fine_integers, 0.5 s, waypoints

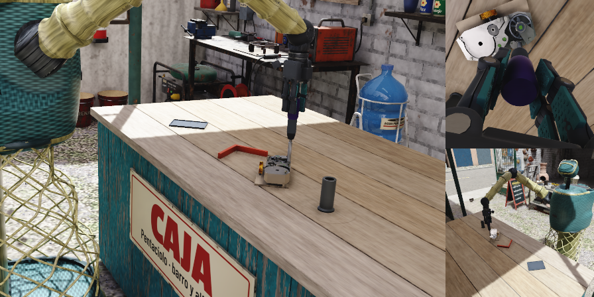R 821 -373 226, 0 0 -100, 89 46 0, 35. Base. Camera -15 -1999 643, 33 89 -30, 94 -33 6
82148,-37326,22591,16341,26814,-54,3461,0,0,0

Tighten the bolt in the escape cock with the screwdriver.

82129,-37350,22222,16375,26869,31,2493,-2,1,-3
